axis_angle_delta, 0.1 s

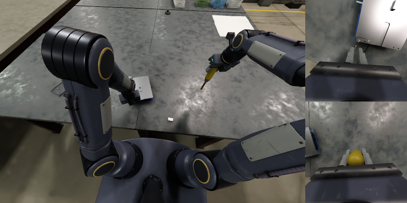R 521 -258 263, 38 7 -92, 16 -99 -1, 34. L 388 179 57, 14 7 -99, 41 -91 0, 13. Base. Camera 40 6 691, 51 6 -86, 11 -99 0

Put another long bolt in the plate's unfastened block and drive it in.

right position: 0.0 0.0 0.1; rotation: -0.84 0.54 -0.12 0.1; gripper: 0.0
left position: 0.1 0.1 -1.2; rotation: -0.16 0.39 -0.91 8.8
